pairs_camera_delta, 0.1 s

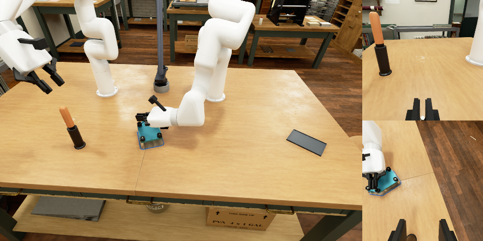R -400 -117 612, 54 75 39, -33 61 -72, 40. L -177 -15 902, -95 0 30, 24 -62 74, 6. Camera 1427, 1 -77 -64

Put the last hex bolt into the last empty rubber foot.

L: position x=+0 y=+3 z=+4 grip=-2
